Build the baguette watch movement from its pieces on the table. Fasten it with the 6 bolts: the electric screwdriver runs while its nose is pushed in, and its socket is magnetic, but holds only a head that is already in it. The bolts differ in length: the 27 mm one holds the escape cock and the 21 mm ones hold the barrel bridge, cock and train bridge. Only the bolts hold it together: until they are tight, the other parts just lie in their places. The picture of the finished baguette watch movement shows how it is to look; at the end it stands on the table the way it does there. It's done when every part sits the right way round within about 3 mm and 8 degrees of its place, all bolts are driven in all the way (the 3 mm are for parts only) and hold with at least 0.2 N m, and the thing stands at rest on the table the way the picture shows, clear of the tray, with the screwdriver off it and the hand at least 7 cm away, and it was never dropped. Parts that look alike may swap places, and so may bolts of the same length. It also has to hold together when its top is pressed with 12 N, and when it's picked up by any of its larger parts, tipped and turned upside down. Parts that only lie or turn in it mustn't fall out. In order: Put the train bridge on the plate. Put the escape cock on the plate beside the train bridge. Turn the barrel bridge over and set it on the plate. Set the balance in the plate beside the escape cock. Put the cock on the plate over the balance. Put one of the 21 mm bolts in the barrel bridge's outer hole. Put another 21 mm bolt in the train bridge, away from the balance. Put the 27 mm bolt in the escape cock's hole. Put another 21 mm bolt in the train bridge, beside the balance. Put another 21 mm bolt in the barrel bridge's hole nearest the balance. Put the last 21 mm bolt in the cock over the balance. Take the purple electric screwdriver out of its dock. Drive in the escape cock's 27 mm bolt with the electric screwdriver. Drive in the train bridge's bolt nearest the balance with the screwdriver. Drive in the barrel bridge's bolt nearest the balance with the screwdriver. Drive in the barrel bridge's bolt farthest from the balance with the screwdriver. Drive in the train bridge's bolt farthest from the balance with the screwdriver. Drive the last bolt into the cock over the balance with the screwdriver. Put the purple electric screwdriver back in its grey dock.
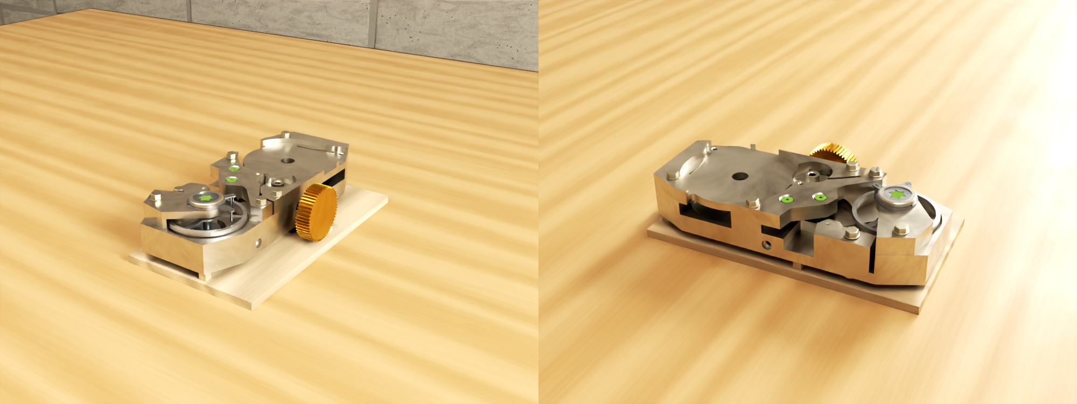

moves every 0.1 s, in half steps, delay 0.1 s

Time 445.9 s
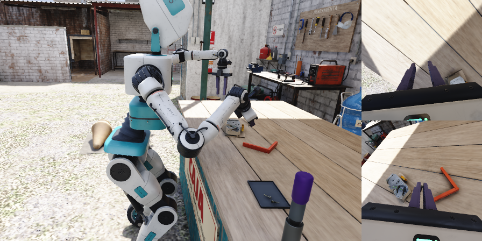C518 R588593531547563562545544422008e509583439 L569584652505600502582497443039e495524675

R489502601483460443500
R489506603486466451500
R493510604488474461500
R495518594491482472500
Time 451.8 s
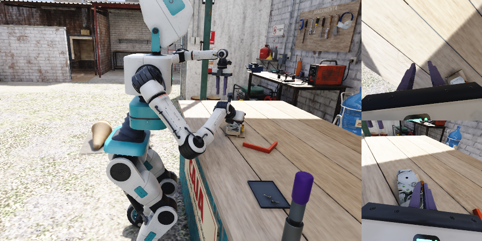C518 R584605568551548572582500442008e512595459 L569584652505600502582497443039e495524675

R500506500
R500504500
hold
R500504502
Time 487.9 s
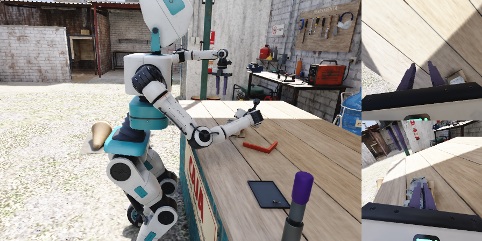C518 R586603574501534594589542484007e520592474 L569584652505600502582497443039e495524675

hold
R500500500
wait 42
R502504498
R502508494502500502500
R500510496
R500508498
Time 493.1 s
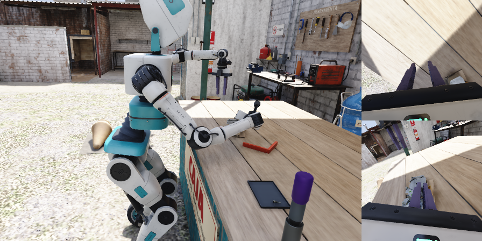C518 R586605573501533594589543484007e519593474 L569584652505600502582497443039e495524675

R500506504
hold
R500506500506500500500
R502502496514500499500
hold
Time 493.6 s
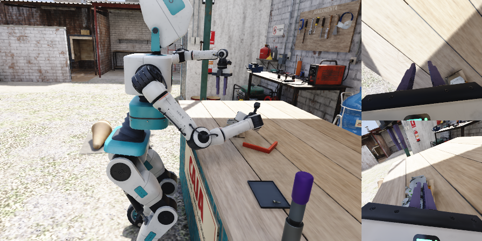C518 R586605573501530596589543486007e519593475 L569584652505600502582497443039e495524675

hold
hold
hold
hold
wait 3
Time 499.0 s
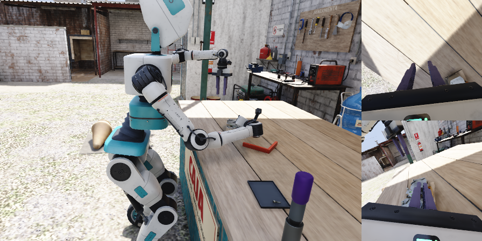C518 R586605572500517599588547492007e516596477 L569584652505600502582497443039e495524675

hold
hold
hold
hold
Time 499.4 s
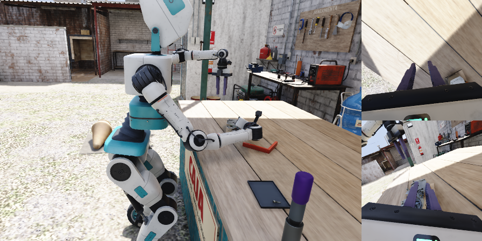C518 R586605572501513599588547493022e515597478 L569584652505600502582497443039e495524675

hold
hold
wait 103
R500486496
R499468488
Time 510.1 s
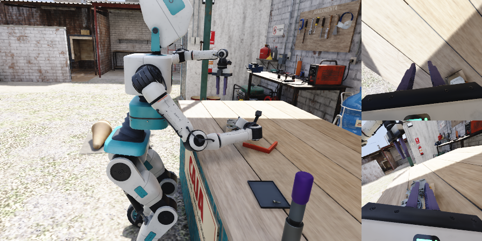C518 R586605572501513599588547493016e515597478 L569584652505600502582497443039e495524675

R498460462498500500500
R498462428498502500500
R497470404496508500500
R495482396494512500500e460508428
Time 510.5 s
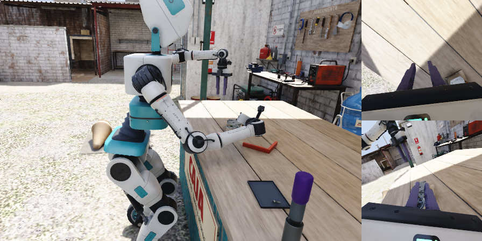C518 R586597561503515599588547490016e515596470 L569584652505600502582497443039e495524675

R491490398492518498500
R491496400490524497500
R491498398488526497500
R493500394486528499500
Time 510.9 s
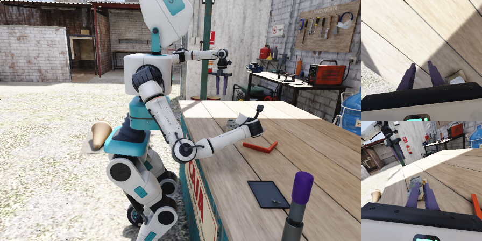C518 R584595538519522596585544472016e504597453 L569584652505600502582497443039e495524675

R495500396486530499500
R495500398486532497500e427482438
R495500396486532497500
R493502394486530497500
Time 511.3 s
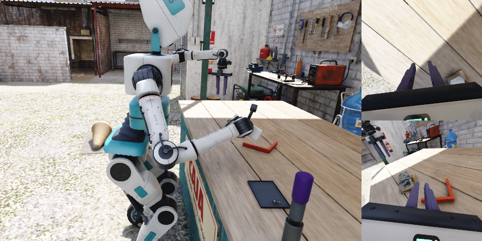C518 R583595515542532585576538448016e488594437 L569584652505600502582497443039e495524675

R493502394486530497500
R493502396486530497500
R493504396488532497500e430472469
R495508396488532497500
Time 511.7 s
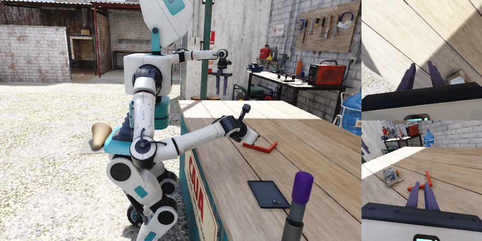C518 R581595491561539569563530428016e472586425 L569584652505600502582497443039e495524675

R497508394486532497500
R499506392486532497500
R499510392486532497500
R497514394486532497500
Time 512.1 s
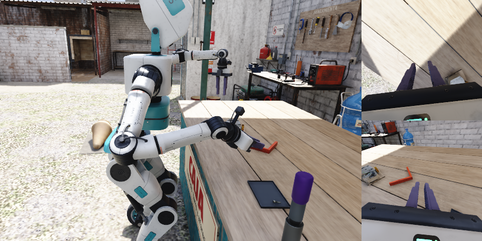C518 R580597468576543548544520412016e458582422 L569584652505600502582497443039e495524675

R495516394486534497500
R495518392486534497500
R495522392486532497500
R495526392488530497500
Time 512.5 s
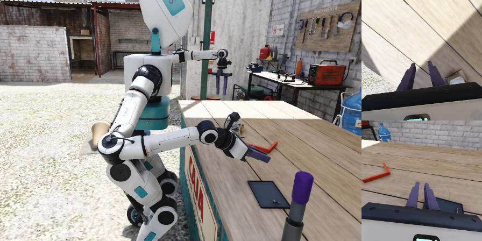C518 R579600445586545523522509403016e448583425 L569584652505600502582497443039e495524675

R495526394490526497500
R495528396490522499500
R495536406494516498500
R496546416496510500500
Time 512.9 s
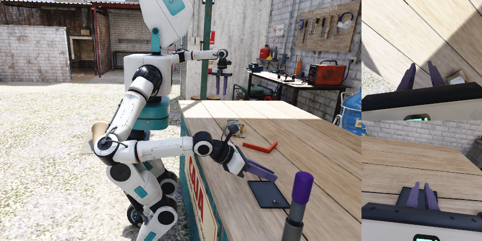C518 R578606422590544504504501400016e444586428 L569584652505600502582497443039e495524675

R495548444
R497542476
R498526496
R500510500
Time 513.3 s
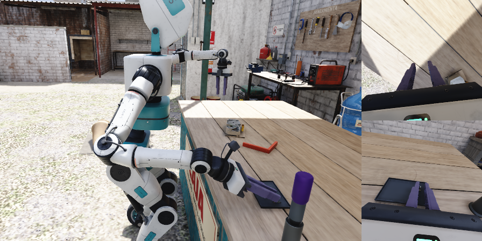C518 R577615412590544502502500400016e443586428 L569584652505600502582497443039e495524675

hold
hold
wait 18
R500500500500500500503
R502500502
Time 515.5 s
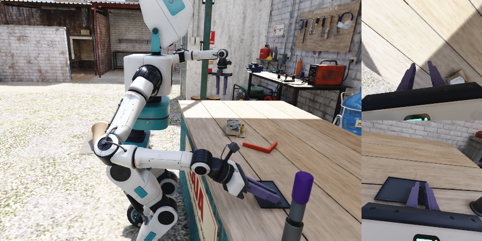C518 R577616412590544501501500400016e443586429 L569584652505600502582497443039e495524675

R504500502500502498500
R504504502500502498496
R502510504
R500512504
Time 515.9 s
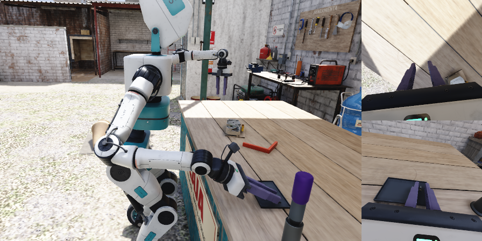C518 R578616412590543500501500400019e444587429 L569584652505600502582497443039e495524675

R500512504500500500506
R500508502
R500506500
hold
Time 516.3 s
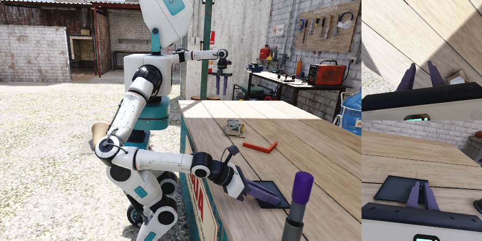C518 R578618413590543500501500400015e444588430 L569584652505600502582497443039e495524675

hold
R500500502500500500485
hold
hold
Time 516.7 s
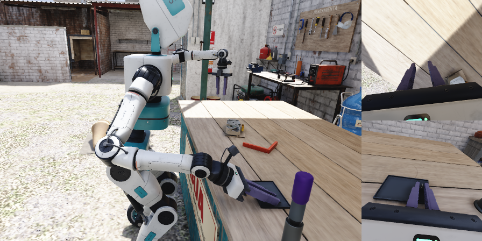C518 R578619413590543500500500400015e444588430 L569584652505600502582497443039e495524675

hold
hold
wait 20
R500490500
R500472500
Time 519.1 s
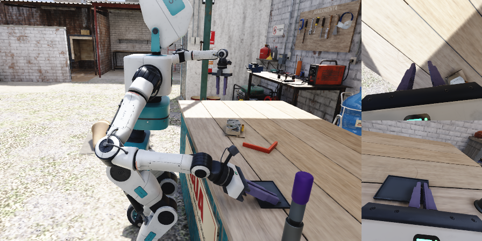C518 R578619413590543500501500400008e444588430 L569584652505600502582497443039e495524675

R499454514500500502500
R496444542502500504500
R495448568508504506500
R494458586514506509500
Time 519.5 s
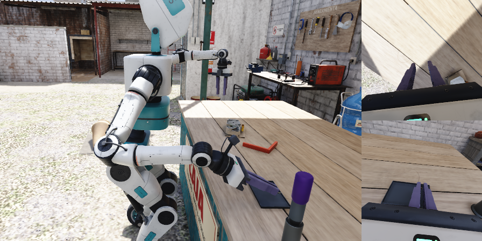C518 R577610417589545501500501400008e443588430 L569584652505600502582497443039e495524675

R493466596521508515500
R493472600527512521500
R495476600531516524500e564510495
R495480600531518526500
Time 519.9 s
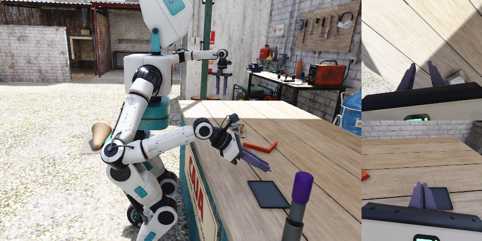C518 R576602438584554502492515401008e449593433 L569584652505600502582497443039e495524675

R493484600531520528500
R491488599531522528500
R493490598531524528500
R493490600531526528500e625492518
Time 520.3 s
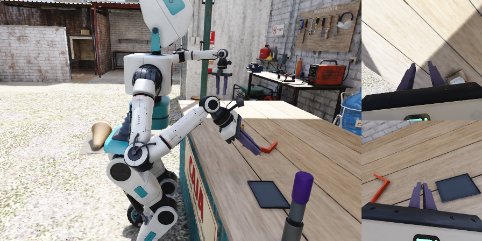C518 R575598460572569504472534410008e469594432 L569584652505600502582497443039e495524675

R493488600528526531500e625472516
R491488599526528531500e621460520
R491490601526530531500e614460532
R493494602523530529500e606462545
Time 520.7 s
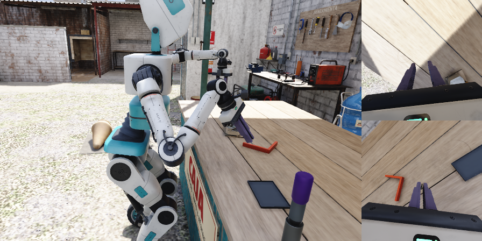C518 R573595482557582505446542427008e496589436 L569584652505600502582497443039e495524675

R497494602521530529500e599460553
R495494602519532529500e591450552
R493494602517534529500e581440550
R493496600517534529500e569442555
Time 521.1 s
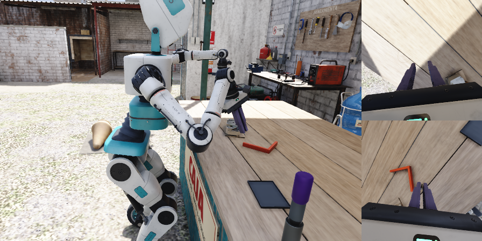C518 R572594504539592507422537449008e519579447 L569584652505600502582497443039e495524675

R493498602516534531500e559452565
R491500605514534531500e554458573
R491502607511534527500e546454572
R491506607509532524500e537448566
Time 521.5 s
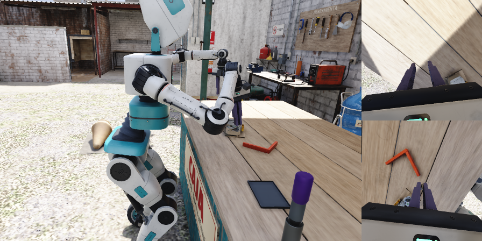C518 R570594526518598509405520474008e533568462 L569584652505600502582497443039e495524675

R491508607507526520500e531444565
R491512605505520516500e525446567
R493522592505512512500e517464561
R494536572504506506500
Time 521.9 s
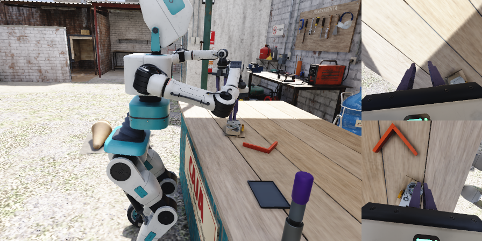C518 R568596549504599509400504495008e540556477 L569584652505600502582497443039e495524675

R496540544
R499536520
R500524504
hold
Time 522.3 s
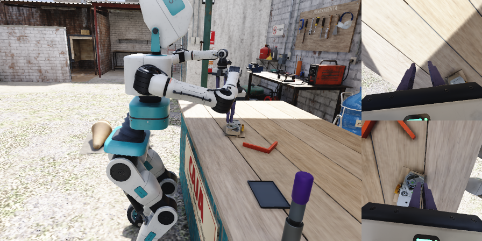C518 R567603560502599511400502498008e541556485 L569584652505600502582497443039e495524675

R500502500
hold
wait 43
R502504498
R502510496
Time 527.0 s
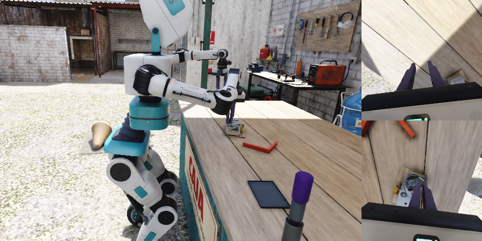C518 R567605560502599511400502498008e541557484 L569584652505600502582497443039e495524675

R502512496
R500510500
hold
R500502502
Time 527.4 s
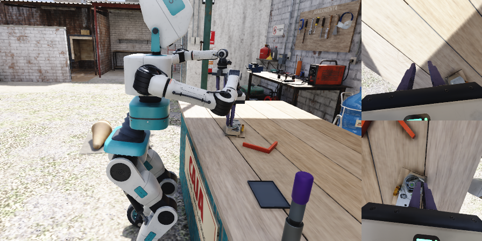C518 R567607559502599511400502498008e540558484 L569584652505600502582497443039e495524675

hold
R500502504
hold
R500502504502500500500
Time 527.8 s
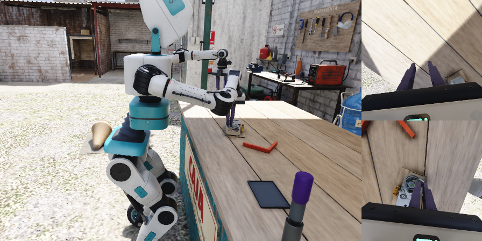C518 R567607559502599511400502498008e540558484 L569584652505600502582497443039e495524675

R502504502510500498500
R500504500516500497500
hold
hold
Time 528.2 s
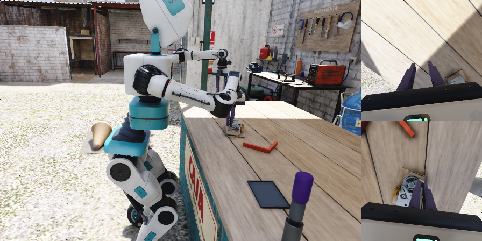C518 R567608559503599516400503498008e540560480 L569584652505600502582497443039e495524675

hold
hold
hold
hold
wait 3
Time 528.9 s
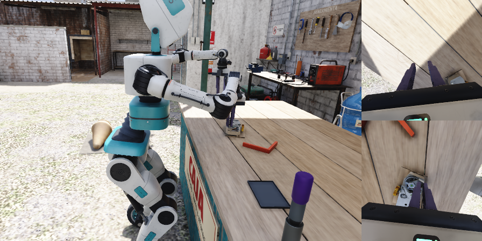C518 R567608559503599517400503498008e540560480 L569584652505600502582497443039e495524675

hold
hold
hold
hold
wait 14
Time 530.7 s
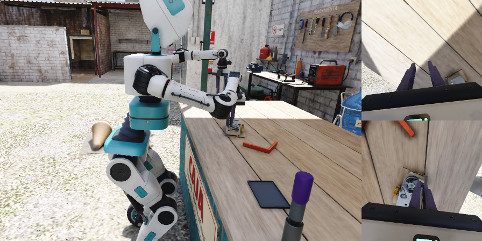C518 R567608559503599517400503498008e540560480 L569584652505600502582497443039e495524675

hold
hold
hold
hold
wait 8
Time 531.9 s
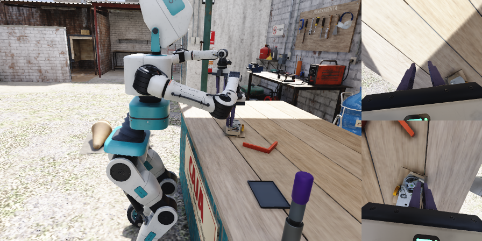C518 R567608559503599517400503498008e540560480 L569584652505600502582497443039e495524675

hold
hold
hold
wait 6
R502502502506500498500
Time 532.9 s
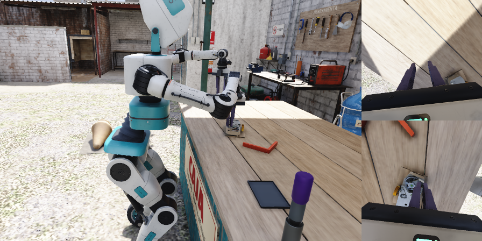C518 R567608559503599517400503498008e540560480 L569584652505600502582497443039e495524675

R502506500510500496500
R502508500514500495500
R502508500514500497500
R502506500512502497500
